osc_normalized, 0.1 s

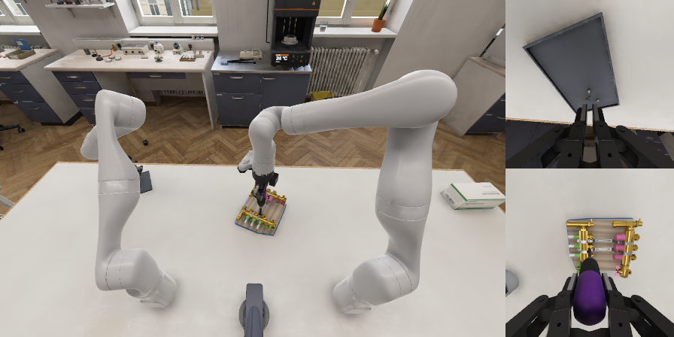R 365 -21 208, 0 0 -100, 91 -42 0, 35. L 576 635 57, 36 6 -93, -16 99 0, 7. Camera -81 2 826, 68 2 -73, 3 -100 0

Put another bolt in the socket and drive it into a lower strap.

[-0.003, -0.003, -0.008, 0.000, 0.000, 0.000, 1.00, 0.000, 0.000, 0.000, 0.000, 0.000, 0.000, 0.80]
